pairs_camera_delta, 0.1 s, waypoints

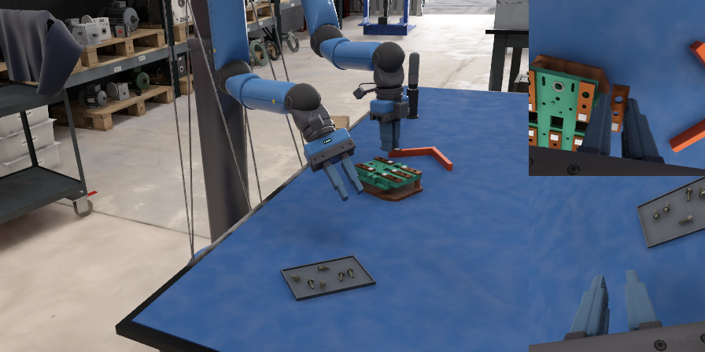R 174 29 1074, 41 85 -32, -91 41 -8, 22. L 323 -79 1374, 9 94 32, 79 -26 55, 16. Base. Camera 559, -6 -92 -39

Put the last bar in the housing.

R: position x=+0 y=+0 z=+0 | L: position x=-16 y=+7 z=-20 rotation rx=+1.4 ry=+0.7 rz=+1.4 grip=-16 | base forward=+0 left=+0 turn_left=+0.0
